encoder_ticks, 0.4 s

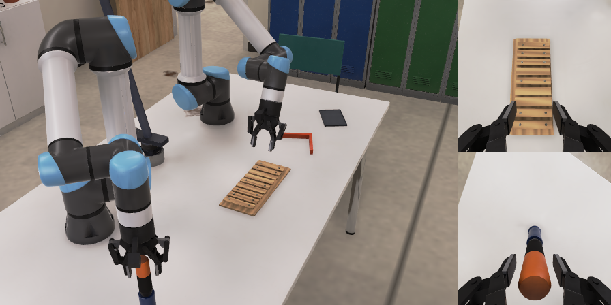R joints -48 -6 120 114 90 12, 436 -637 184, 1 -1 -100, -86 -50 0, 58. L joints 16 2 126 134 66 106, 427 75 142, -1 -41 -91, -100 2 1, 58. Camera 1014 -1300 1013, -40 76 -52, 89 45 -2
1507,1978,3419,3349,3073,2188,58,2229,2067,3477,3568,2801,3254,58

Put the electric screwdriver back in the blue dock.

1507,1972,3412,3335,3073,2188,59,2229,2067,3477,3567,2800,3254,58
